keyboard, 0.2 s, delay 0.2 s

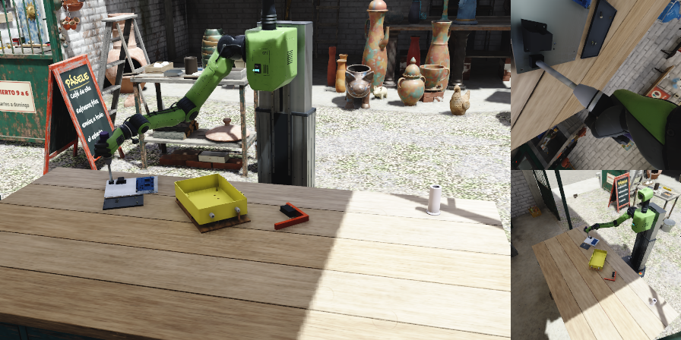R -668 662 1947, -99 12 -10, 14 30 -94, 0, tips 37 65 103, 20 35 72, 5 34 71, -9 29 66. Base. Camera 1590, -1 37 93, 100 3 0

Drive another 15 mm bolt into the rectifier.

> middle 1 -1 -1 ring 0 -1 1
